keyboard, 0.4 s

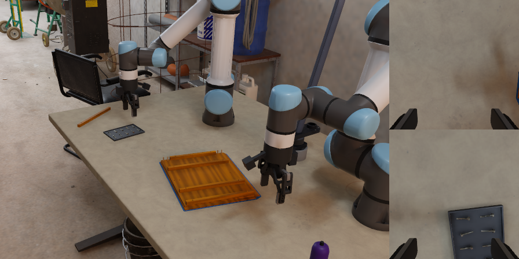R -253 711 1679, 1 100 -1, 53 -1 -85, 85. L 238 637 977, 0 100 0, -32 0 95, 85. Camera 1547, 2 43 90, 100 -4 0

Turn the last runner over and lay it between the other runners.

R> a58 f6 w60 q3
